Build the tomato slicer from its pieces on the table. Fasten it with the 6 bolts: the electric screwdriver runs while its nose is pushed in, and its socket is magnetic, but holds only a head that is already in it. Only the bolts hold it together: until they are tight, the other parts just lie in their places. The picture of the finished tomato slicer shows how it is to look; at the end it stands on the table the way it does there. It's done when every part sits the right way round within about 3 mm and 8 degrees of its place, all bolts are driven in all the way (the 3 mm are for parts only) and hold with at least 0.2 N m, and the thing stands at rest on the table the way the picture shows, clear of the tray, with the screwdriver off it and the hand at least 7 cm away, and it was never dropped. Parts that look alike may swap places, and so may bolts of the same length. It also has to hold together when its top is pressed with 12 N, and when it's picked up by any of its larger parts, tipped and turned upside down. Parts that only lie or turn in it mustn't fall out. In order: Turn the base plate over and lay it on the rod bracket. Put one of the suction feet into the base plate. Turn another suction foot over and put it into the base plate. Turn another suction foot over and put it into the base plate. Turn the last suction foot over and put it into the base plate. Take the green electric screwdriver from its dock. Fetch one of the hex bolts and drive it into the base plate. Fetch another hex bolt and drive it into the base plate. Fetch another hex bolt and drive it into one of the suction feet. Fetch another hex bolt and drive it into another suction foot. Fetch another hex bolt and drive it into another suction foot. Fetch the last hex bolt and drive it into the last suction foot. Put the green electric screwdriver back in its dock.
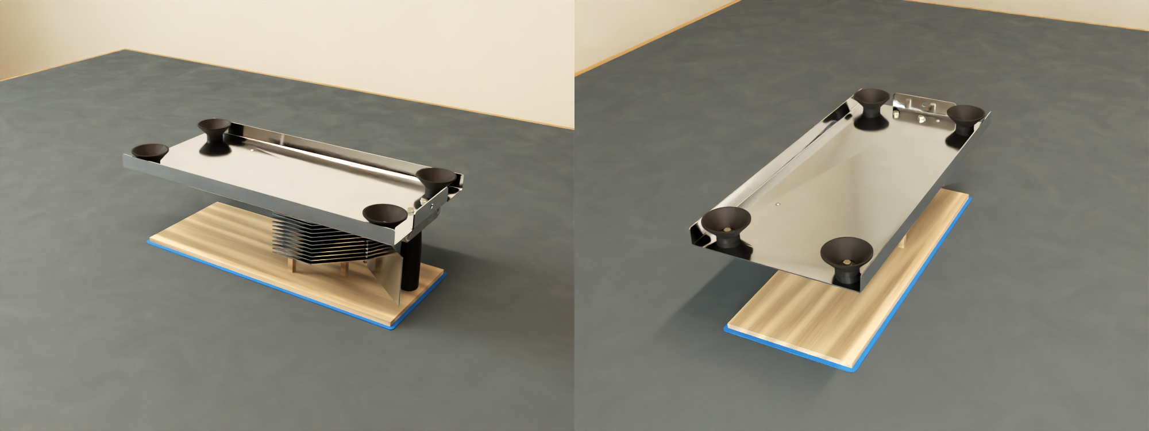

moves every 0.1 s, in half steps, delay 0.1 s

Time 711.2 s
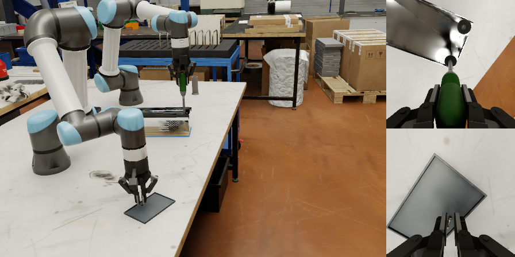C523 R448669508501600500400501500010 L482612653501600499596499527030

hold
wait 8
L502502499
L504500501
L504502501
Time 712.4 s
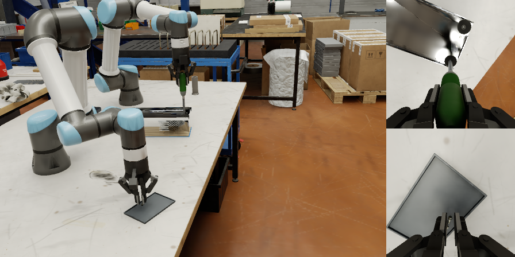C523 R448669508501600500400501500010 L483612653501600499596499527030

L504500499
hold
hold
hold
L496498501
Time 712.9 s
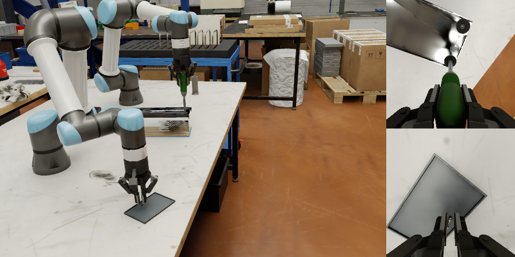C523 R448669508501600500400501500010 L483612653501600499596499527030

hold
L498500499
L498500501
hold
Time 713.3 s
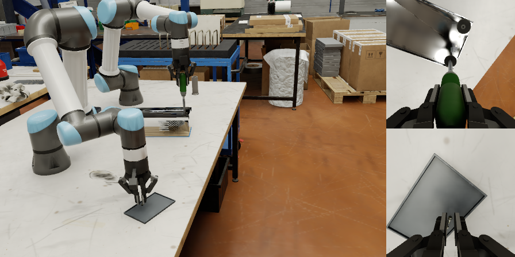C523 R448669508501600500400501500010 L482612653501600499596499527030

hold
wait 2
L499500498
hold
L500502500
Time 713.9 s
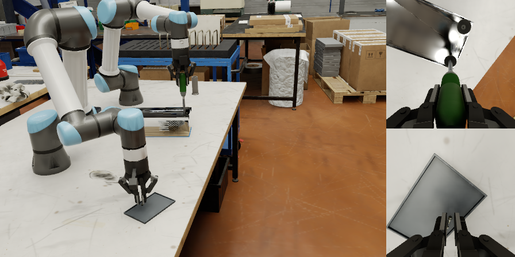C523 R448669508501600500400501500010 L482612653501600499596499527030

L500504500
L500504500
L500502500
hold
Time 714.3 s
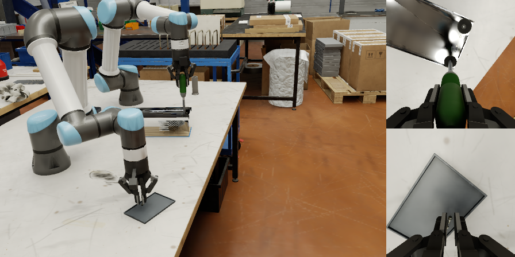C523 R448669508501600500400501500010 L482613653501600499596499527030

L500502500
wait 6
L502504501
hold
L501502504
hold
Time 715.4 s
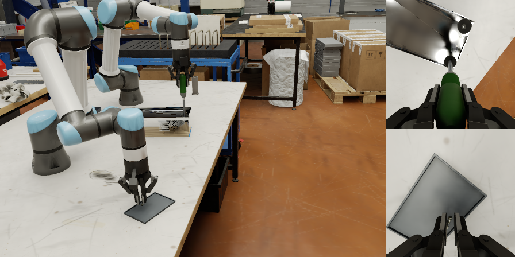C523 R448669508501600500400501500010 L483613653501600499596500527030

L499502502
L498502499
hold
L499502496
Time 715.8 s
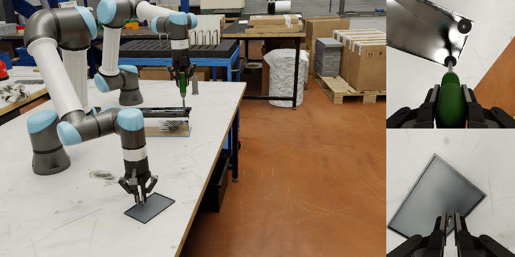C523 R448669508501600500400501500010 L482613653502600499596499527030

hold
L501502498
L504502499
hold
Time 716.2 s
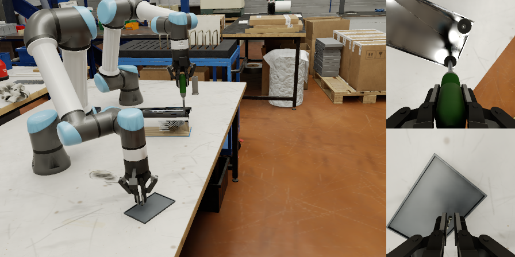C523 R448669508501600500400501500010 L482613652501600500596499527030

L504502501
L503502503
L501502504
hold
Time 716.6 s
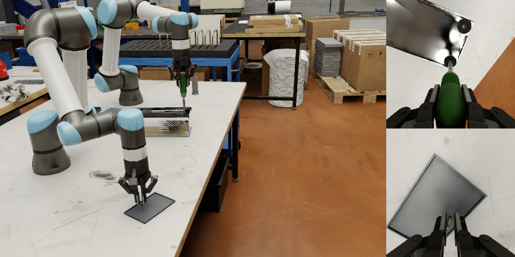C523 R448669508501600500400501500010 L483613653500600499596500527030

L501502502
hold
hold
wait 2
L499506498
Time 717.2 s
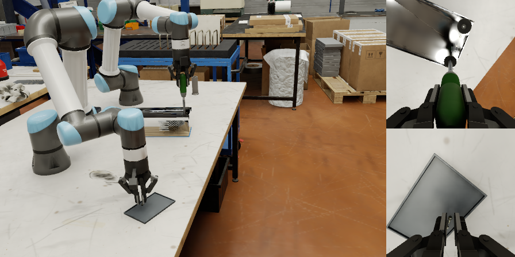C523 R448669508501600500400501500010 L483613653500600498596500527030

L499508498
L499508498
L500508500
hold
